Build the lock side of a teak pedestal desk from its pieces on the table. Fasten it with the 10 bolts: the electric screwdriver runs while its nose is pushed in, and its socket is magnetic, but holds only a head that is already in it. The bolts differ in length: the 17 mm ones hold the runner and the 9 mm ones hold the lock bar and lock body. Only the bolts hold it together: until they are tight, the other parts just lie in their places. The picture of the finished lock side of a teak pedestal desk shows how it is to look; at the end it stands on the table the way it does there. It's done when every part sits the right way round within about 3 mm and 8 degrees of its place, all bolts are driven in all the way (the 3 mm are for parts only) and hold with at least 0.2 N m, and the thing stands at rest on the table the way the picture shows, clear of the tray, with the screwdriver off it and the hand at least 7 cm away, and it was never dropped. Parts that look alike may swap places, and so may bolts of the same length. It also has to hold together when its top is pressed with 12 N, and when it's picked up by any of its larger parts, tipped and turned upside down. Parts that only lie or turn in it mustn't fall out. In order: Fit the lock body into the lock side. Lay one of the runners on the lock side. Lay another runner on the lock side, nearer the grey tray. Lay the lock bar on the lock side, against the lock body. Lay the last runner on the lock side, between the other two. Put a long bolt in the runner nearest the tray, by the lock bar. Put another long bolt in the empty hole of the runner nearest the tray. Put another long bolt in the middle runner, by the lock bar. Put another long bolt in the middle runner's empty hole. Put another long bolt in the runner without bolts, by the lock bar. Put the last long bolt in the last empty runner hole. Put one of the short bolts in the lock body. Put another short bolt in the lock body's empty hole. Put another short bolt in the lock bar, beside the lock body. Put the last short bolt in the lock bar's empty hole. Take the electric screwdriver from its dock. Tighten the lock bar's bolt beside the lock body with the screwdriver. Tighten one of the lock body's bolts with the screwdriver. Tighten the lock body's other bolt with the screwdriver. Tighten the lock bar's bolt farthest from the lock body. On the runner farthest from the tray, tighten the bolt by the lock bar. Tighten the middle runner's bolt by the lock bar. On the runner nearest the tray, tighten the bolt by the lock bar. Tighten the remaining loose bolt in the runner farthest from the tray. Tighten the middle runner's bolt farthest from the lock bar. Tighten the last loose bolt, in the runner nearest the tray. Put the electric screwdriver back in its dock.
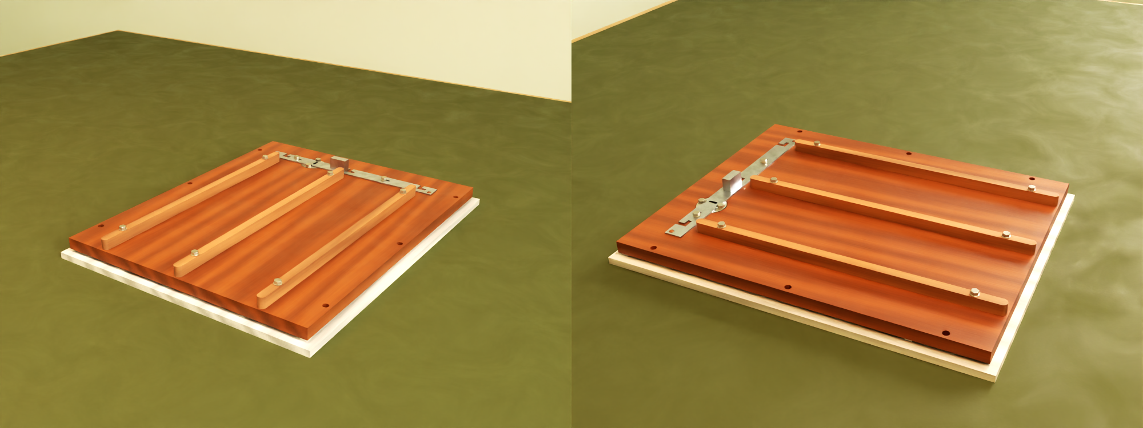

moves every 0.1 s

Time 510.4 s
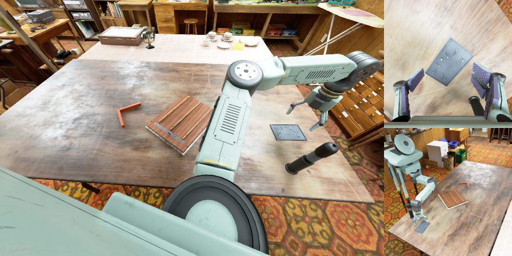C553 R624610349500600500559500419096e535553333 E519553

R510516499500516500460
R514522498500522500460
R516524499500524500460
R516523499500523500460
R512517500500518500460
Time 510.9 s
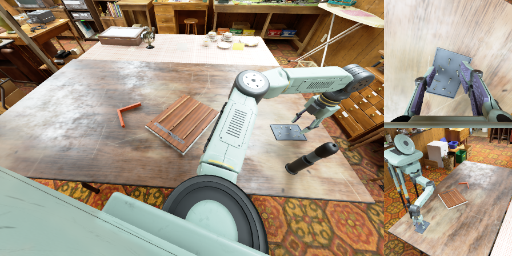C553 R631621348500600500526500403050e542560332 E519553

R507510500500511500500
R503504501501505499500
hold
hold
R500500500500500500500
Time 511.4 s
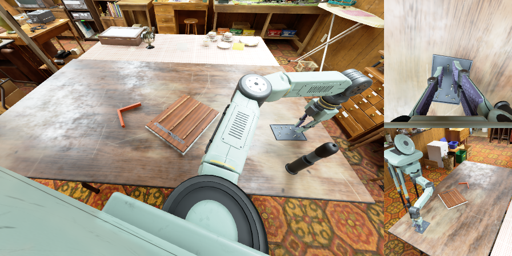C553 R633623349500600500516500401019e544562331 E519553

hold
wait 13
R500501500500500500491
R499503500
R499505499
R500506500
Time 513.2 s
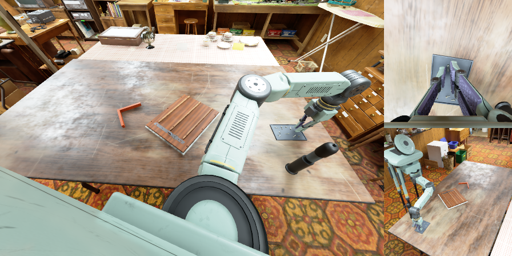C553 R633624348500600500516500401011e543562332 E519553

R500506500
R500507500
R500507499
R500506499
R500504500
